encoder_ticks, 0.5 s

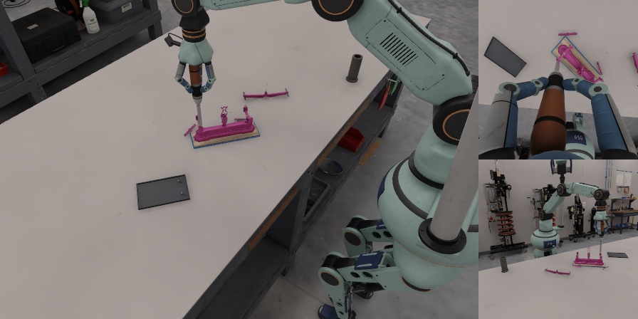R joints -15 41 57 -1 73 130, 601 171 232, 0 3 -100, -42 -91 -2, 22, tips 0 -25 145, 15 7 144, -14 6 144. Torso joints 253. Base. Camera -13 787 836, 42 -55 -73, -80 -60 -1
1875,2519,2695,2039,2874,3526,22,0,-25,145,15,7,144,-14,6,144,253,0,0,2048

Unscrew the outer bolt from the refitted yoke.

1875,2545,2645,2034,2914,2942,7,-1,5,128,-8,-12,125,9,-15,124,253,0,0,2048
